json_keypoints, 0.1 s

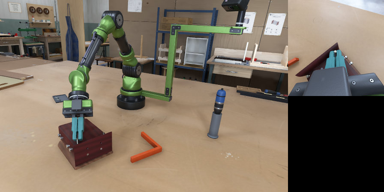R 529 96 97, 55 43 -72, 61 -79 -1, 6. Camera 928 512 450, -85 -39 -35, -44 90 5
{"arm": {"points": [463.3, 44.7, 182.9, 521.4, 106.2, 96.8, 537.2, 85.5, 96.6]}}

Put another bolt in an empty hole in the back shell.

{"arm": {"points": [463.2, 44.7, 182.4, 516.8, 112.2, 96.4, 541.8, 79.6, 96.2]}}
